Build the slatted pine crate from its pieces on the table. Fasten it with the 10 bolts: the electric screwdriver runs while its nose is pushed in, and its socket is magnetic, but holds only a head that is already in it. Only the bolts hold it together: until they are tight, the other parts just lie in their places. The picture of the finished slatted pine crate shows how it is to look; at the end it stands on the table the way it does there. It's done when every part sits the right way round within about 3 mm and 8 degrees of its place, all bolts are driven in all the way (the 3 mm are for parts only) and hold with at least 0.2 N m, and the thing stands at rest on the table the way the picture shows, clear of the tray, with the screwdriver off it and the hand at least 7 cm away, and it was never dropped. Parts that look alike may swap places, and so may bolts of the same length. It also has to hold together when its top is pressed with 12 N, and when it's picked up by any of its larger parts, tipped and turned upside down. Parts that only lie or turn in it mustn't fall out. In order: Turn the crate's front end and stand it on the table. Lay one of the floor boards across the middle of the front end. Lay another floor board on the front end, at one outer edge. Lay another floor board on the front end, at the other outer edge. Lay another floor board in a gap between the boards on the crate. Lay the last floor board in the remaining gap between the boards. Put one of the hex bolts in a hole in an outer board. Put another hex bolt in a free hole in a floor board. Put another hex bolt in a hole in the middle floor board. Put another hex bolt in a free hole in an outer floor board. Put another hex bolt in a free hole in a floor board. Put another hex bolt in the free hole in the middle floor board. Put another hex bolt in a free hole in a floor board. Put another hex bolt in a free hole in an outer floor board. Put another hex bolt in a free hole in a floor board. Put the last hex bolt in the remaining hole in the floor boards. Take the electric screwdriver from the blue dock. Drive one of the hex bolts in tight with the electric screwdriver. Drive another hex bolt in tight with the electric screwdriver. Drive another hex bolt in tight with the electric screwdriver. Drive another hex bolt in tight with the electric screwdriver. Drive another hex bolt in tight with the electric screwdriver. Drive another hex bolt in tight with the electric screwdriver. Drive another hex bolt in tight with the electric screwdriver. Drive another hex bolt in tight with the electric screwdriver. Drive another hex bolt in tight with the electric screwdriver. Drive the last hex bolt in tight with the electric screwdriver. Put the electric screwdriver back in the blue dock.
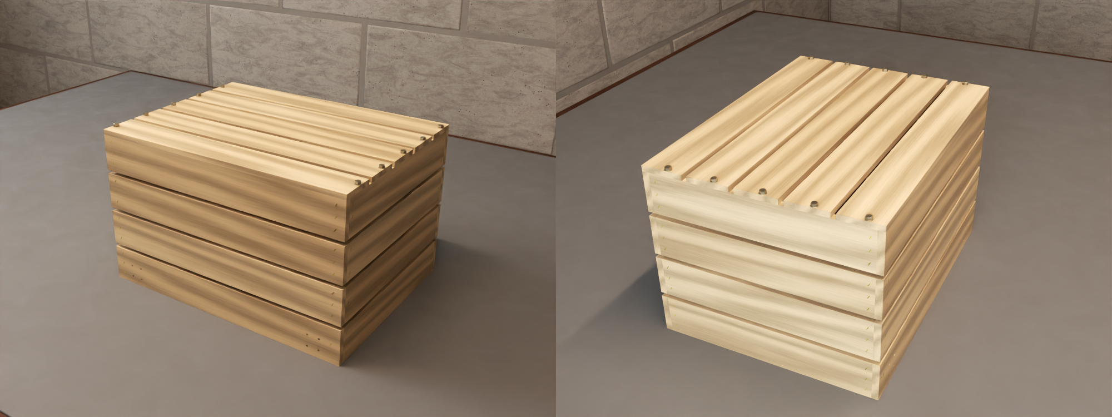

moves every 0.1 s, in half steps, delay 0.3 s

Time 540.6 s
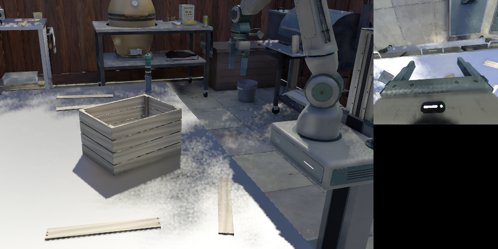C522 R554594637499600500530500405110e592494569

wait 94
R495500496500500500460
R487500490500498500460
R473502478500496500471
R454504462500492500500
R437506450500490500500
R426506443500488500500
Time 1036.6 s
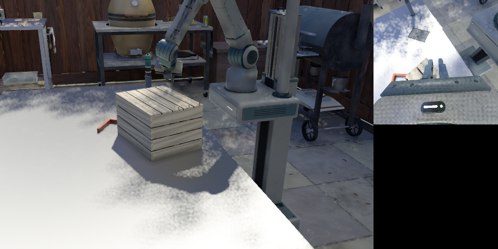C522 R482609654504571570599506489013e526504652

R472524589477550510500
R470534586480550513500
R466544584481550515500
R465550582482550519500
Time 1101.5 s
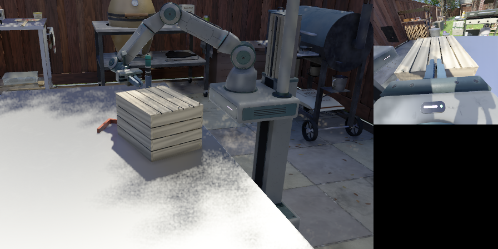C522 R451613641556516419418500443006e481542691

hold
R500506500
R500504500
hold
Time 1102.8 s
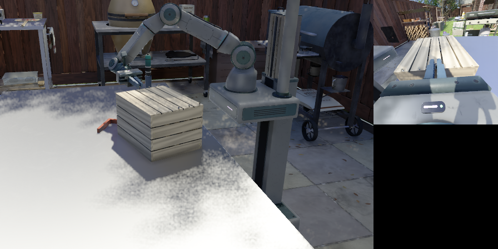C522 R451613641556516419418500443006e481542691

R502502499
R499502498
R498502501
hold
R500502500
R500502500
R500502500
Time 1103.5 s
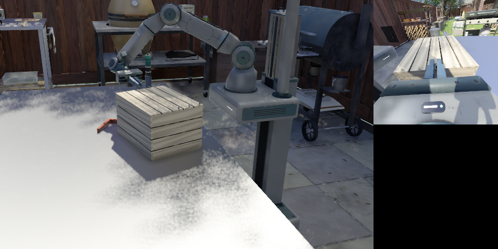C522 R451613641557516419418500443006e481543692

R500502500
R500502500
R500504500
R500504500501502502500
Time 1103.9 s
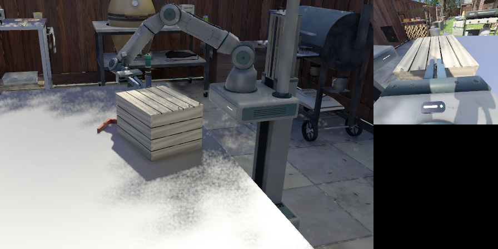C522 R451614641556516419418500443006e481543692

R500504500
R500502500501500502500
R500502500
R500502500
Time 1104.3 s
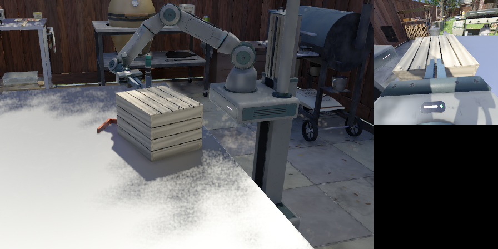C522 R451614641556517419418500443006e480543692

R501504502501500502500
hold
R500506500
hold
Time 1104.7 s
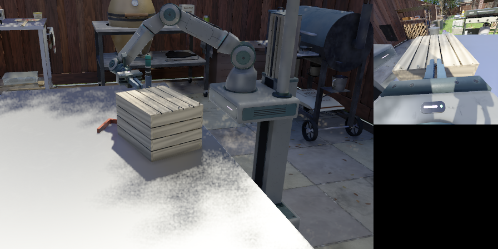C522 R451615641556518419418500443006e480543692

R500504500
hold
hold
R500502500
R500500500500500500500
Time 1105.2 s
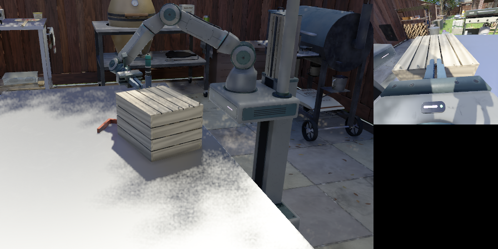C522 R451615641556518419418499443006e480543692

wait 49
R500500500500500500514
R500500500500500500509
hold
hold
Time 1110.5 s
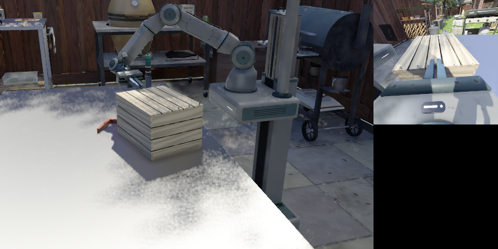C522 R451615641556518419418499443006e481543692

R498498501
R496490505
R491482512
R485472524501500502500
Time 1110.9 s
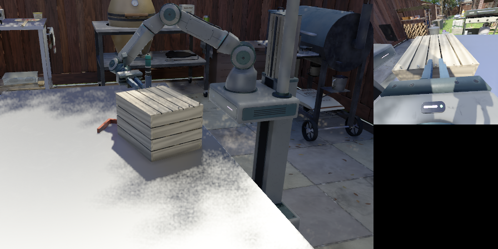C522 R451615641556518419418499443015e481543692

R479468536504500502496
R482488552512502506500
R487518565520506513500
R492540582527508519500
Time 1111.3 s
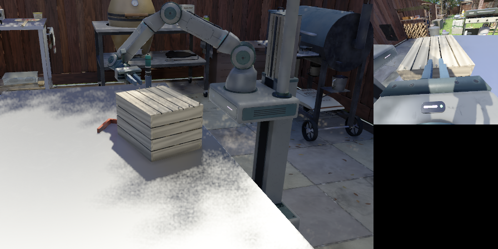C522 R448610645556519419418499443015e481541693

R494552595534508522500
R493556603538508524500
R492556604538508524500
R492554604537508522500
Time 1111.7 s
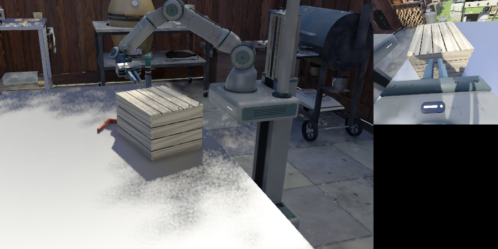C522 R446615660549538421415500447011e484538697

R490552603537506522500
R490554603540506522500
R492554602540508522500
R490552603539508521500
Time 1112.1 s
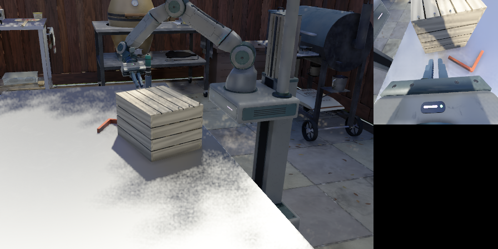C522 R445627683536565433412500453011e487533700

R490550606540508520500
R491550607540508520500
R493550606540508520500
R491550607542508518500
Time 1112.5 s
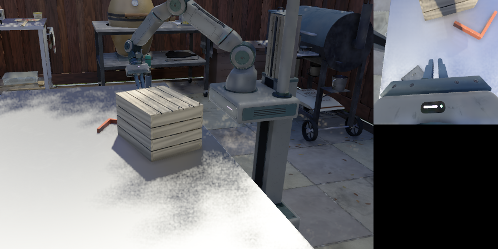C522 R443639706522586454409500458011e489531701

R489548604541508517500
R491542590535506516500
R495534572528506514500
R497530545519504508500
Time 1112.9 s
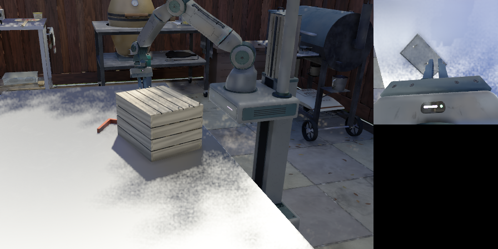C522 R442649729507598481407500464011e489531702

R499528521511502504500
R499522506
R500516500
R500510500
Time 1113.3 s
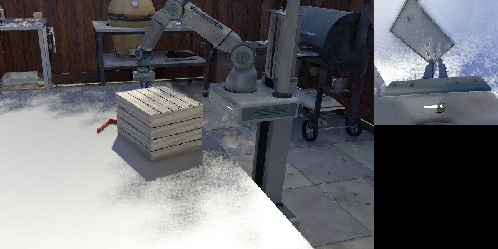C522 R441656742500600498406499467011e487534702

R500506500
hold
hold
hold
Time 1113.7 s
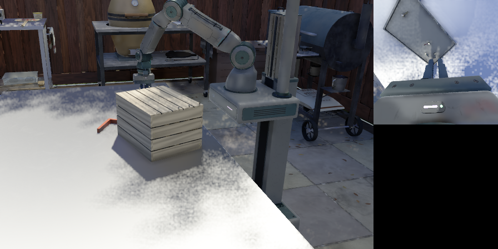C522 R441660743499600500406499467011e486536702

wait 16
R500500497
R504502489
R507506482
R510508477
R510512477
R507514482
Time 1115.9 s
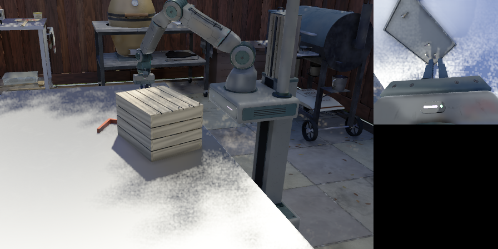C522 R441660742499600500406499467011e486536702

R504514492
R503512498
R502508499
R500504500
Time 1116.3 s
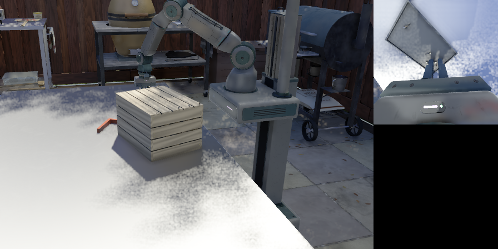C522 R443662738499600500406499467011e486536700

hold
hold
hold
hold
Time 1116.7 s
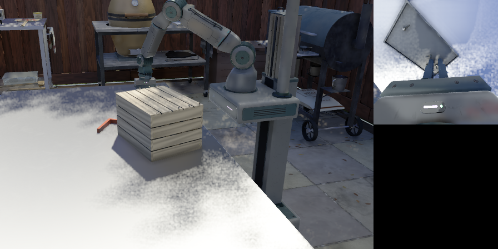C522 R444664737499600500406499467011e485537700

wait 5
R499502498
R497502500500500500489
hold
hold
R499502498
hold
hold
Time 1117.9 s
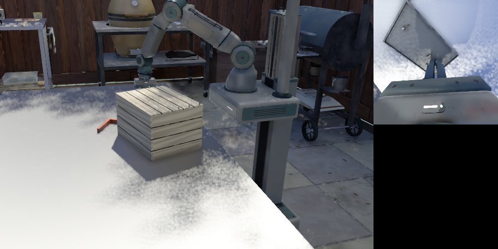C522 R443664738500600500406500467006e485537700

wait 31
R499500498
R500490497
R501478494497500500500
R501462482493500498500
R502454463485498494500
R505452434476494488500
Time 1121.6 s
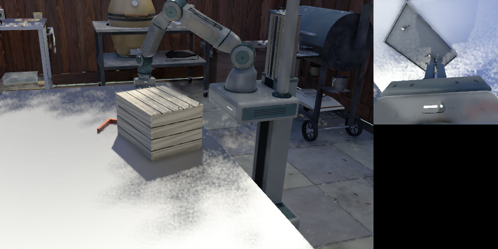C522 R443663737499600500406499467006e485536700

R506452412466492485500
R508450401462492483500
R508446398459492483500
R507444397459490483500
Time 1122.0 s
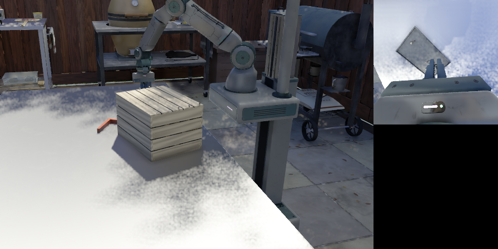C522 R443653726505599486407500464006e489531699

R507444397461490482500
R505444398461492482500
R505444398460492480500
R506444400460492480500
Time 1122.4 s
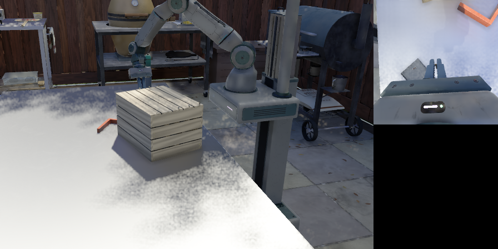C522 R444642704518590459409499458006e491528699

R508444401460492480500
R512442400461492479500
R510442402461492479500
R508442401461490479500
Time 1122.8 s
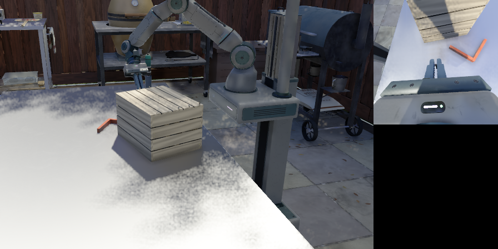C522 R445629682532571437412498453006e490529699

R506442405463490478500
R505442408464492479500
R505446414467492480500
R503460428472494483500e481526479
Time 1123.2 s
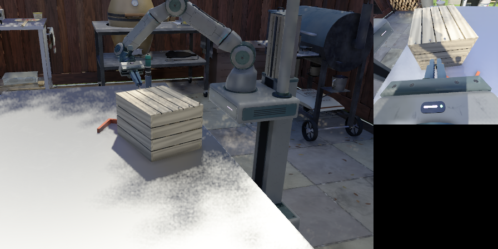C522 R447617661545546424415497448006e487532698

R500478444477496487500
R499500466486498491500
R499516483
R498518494
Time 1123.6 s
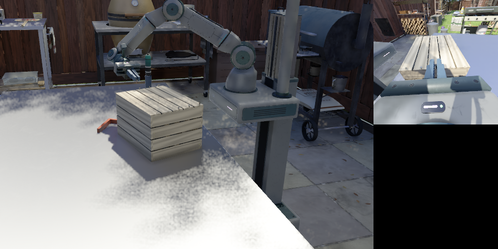C522 R447607644554521419417495444006e484537694

R500514500500500500500
R501508502
R501506502
R500502500
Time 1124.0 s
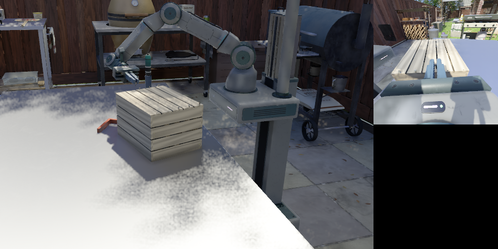C522 R447609640555516418418495443006e481542693

hold
hold
hold
hold
hold
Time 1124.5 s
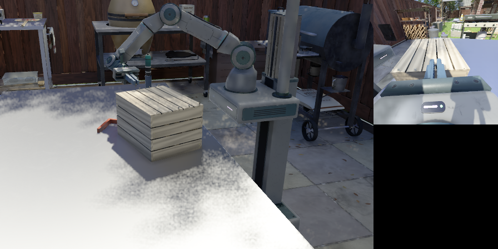C522 R447610641555516418418495443006e481543693

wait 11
R494500495
R489502488
R483502481
R479502476
R481504479
R485504484
R490504490
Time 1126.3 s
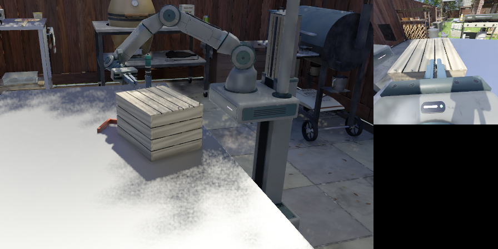C522 R445610638555516418418495443006e480545691

R495504494
R498504497
R499504498
hold
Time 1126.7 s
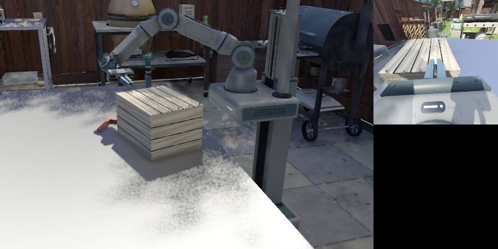C522 R441611635555516418418495443006e478548690

hold
hold
hold
hold
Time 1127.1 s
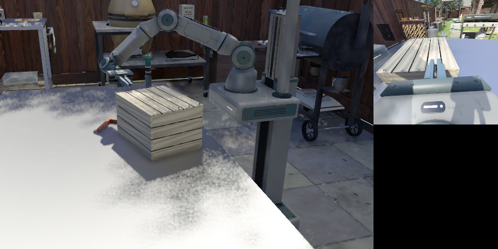C522 R441612634555516418418495443006e478549689

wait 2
R502504499
R503506498
R502508499
R500508500
R500508500
R500506500
R500506500
